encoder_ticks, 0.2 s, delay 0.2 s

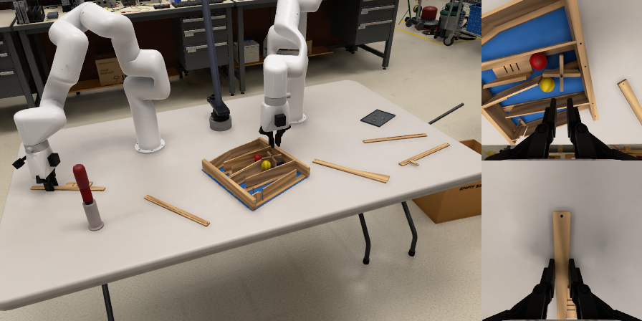R joints -25 16 -39 140 22 29 32, 229 -709 25, 0 0 -100, -92 40 0, 19. L joints 38 2 -4 133 1 46 -147, 417 86 128, -1 0 -100, 1 100 0, 15. Camera 1566 -414 833, -81 26 -53, 33 94 -4
1762,2234,1607,3641,2295,2377,2412,19,2485,2066,2000,3559,2055,2574,378,15

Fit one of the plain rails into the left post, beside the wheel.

1770,2221,1595,3643,2278,2385,2424,9,2485,2066,2000,3559,2055,2575,378,15
